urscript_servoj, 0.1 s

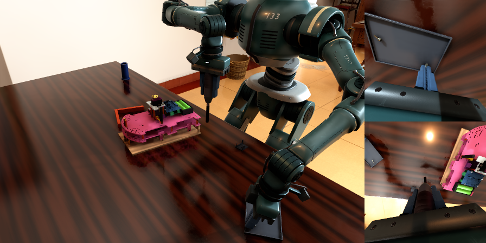R joints 98 0 -90 79 -82 92 59, 433 81 240, 0 0 -100, 34 -94 0, 31. L joints 68 51 -85 57 -84 62 131, 566 404 17, 17 -20 -97, 77 64 0, 2. Torso joints 375. Base. Camera 1024 696 634, -53 -68 -51, -79 62 0
servoj([1.7188, 0.0063, -1.5673, 1.3874, -1.4301, 1.5973, 1.0335]) # right
rq_move(182) # right
servoj([1.1798, 0.8847, -1.4767, 0.9927, -1.4594, 1.0774, 2.2905]) # left
rq_move(251) # left
set_torso([0.375])
set_base([0.000, 0.000, 0.0000])

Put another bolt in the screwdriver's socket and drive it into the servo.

servoj([1.7202, 0.0071, -1.5662, 1.3892, -1.4297, 1.5981, 1.0348]) # right
rq_move(254) # right
servoj([1.2086, 0.9082, -1.4748, 1.0331, -1.4669, 1.1061, 2.3152]) # left
rq_move(255) # left
